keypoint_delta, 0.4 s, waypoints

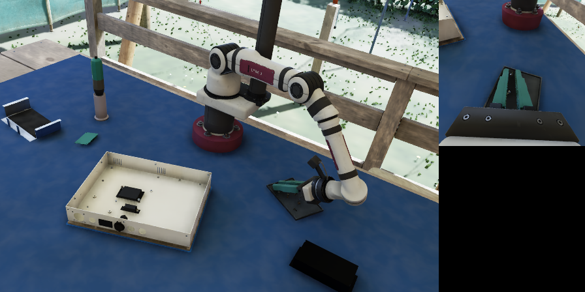R 248 751 868, -58 53 62, 74 1 68, 14. Camera 768, 6 58 81, 100 -9 0

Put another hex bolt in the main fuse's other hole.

R500500500511500509490500490
